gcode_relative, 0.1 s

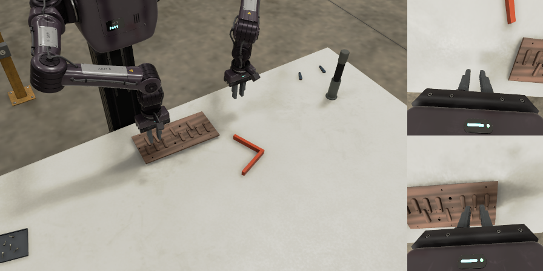R 409 -44 65, -2 1 -100, -3 -100 0, 21. L 389 328 92, 0 -1 -100, -3 -100 1, 21. Base. Camera 1348 -391 1148, -58 34 -74, 51 86 0

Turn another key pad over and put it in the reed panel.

G4 P0
